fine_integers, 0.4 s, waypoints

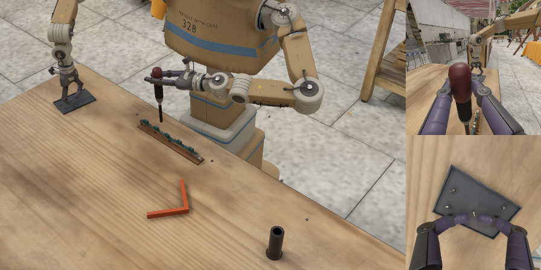R 396 -437 15, 0 0 -100, -98 -17 0, 14, tips 0 -16 130, 0 15 131. L 357 -23 275, 14 -99 -9, -99 -14 1, 11, tips 0 -9 150, 0 -36 157. Base. Camera 1352 844 1178, -61 -42 -67, -56 83 -1
39634,-43698,1536,-24064,20179,36,1428,0,-1577,13011,0,1512,13065,35680,-2315,27504,13848,-11957,12577,1059,0,-915,14960,0,-3634,15704,0,0,0

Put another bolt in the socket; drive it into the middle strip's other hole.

39344,-43370,978,-24059,20174,37,1403,0,-1504,12973,0,1519,13058,35661,-2306,27565,13809,-11893,12570,62,900,-5904,10666,-900,2450,14106,-16,-70,-4
